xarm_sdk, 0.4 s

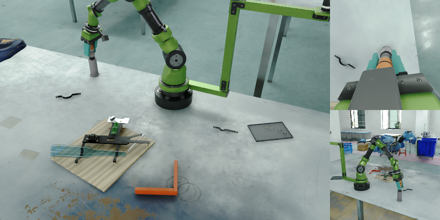R -39 -459 129, -3 -30 -95, -100 9 0, 35. Camera 1054 430 787, -73 -33 -60, -41 91 0
arm.set_servo_cartesian([-38.7, -459.2, 128.9, 179.9, -17.5, -94.9])
arm.set_gripper_position(318)

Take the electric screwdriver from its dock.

arm.set_servo_cartesian([-39.1, -459.8, 184.4, 179.9, -17.6, -94.9])
arm.set_gripper_position(0)
